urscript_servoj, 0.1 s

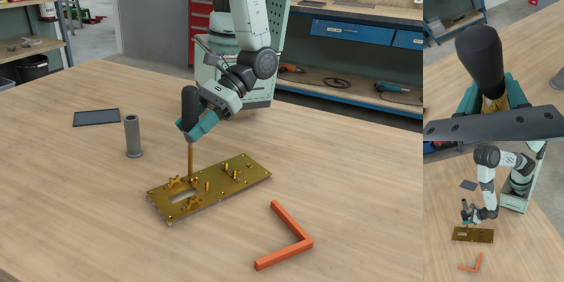R joints -61 50 20 127 -118 68 -14, 251 383 161, 80 27 -54, 32 -95 1, 41. Camera 400 960 506, -28 -80 -53, -95 31 4
servoj([-1.0613, 0.8665, 0.3502, 2.2244, -2.0642, 1.1856, -0.2519])
rq_move(143)

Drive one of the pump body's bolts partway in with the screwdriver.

servoj([-1.0624, 0.8703, 0.3493, 2.2234, -2.0658, 1.1888, -0.2497])
rq_move(251)
